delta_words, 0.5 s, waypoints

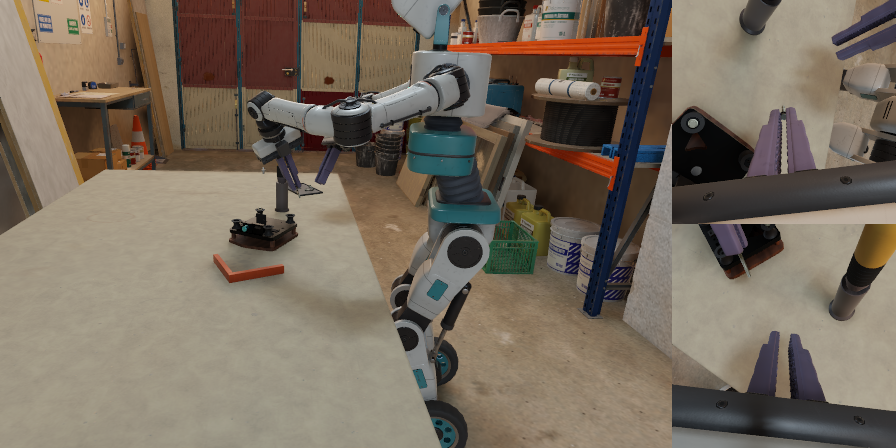R -34 378 1535, -37 84 -41, -47 21 86, 13. L -107 360 1402, 30 88 37, 81 -44 39, 7. Base. Camera 491, 1 32 95, 100 -4 0

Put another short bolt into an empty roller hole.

R left 9 down 4 away 35 tipnear 11 cw 33 tipright 17 L left 51 up 17 near 89 tipnear 13 cw 29 tipleft 19 close 7 B500500500
